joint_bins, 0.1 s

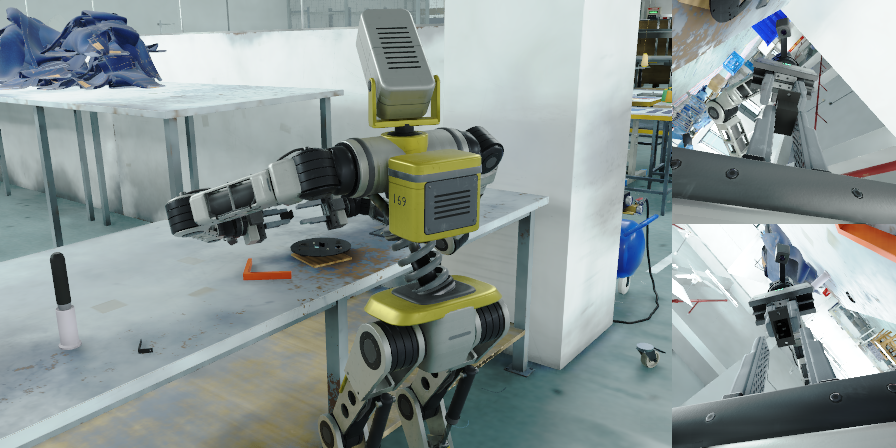R joints 27 9 -22 82 -77 70 45, 469 40 164, 0 100 -1, -50 -1 -86, 34. L joints 63 50 -88 80 -2 60 5, 469 98 166, 0 -100 0, 50 0 87, 19. Torso joints 375. Base. Camera -1167 860 649, 84 -47 -27, -50 -87 -3

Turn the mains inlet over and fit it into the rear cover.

127 127 128 129 127 126 128 78 128 128 128 128 128 128 128 1 128 128 128 128
